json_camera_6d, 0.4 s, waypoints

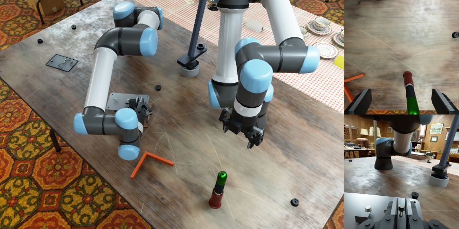R -143 -54 1298, 6 -69 73, 100 -1 -9, 11. L 212 72 965, 0 62 78, 73 53 -43, 85. Camera 1859, 0 -63 -78
{"right": {"position": [-0.143, -0.054, 1.298], "rotation": [-0.068, -0.728, -0.682, 0.996, -0.009, -0.090], "gripper": 0.011}, "left": {"position": [0.212, 0.072, 0.965], "rotation": [0.682, -0.574, 0.454, 0.732, 0.533, -0.425], "gripper": 0.085}}

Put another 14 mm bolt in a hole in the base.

{"right": {"position": [-0.144, -0.052, 1.299], "rotation": [-0.068, -0.732, -0.678, 0.996, -0.010, -0.089], "gripper": 0.000}, "left": {"position": [0.212, 0.072, 0.965], "rotation": [0.682, -0.574, 0.453, 0.732, 0.530, -0.428], "gripper": 0.085}}
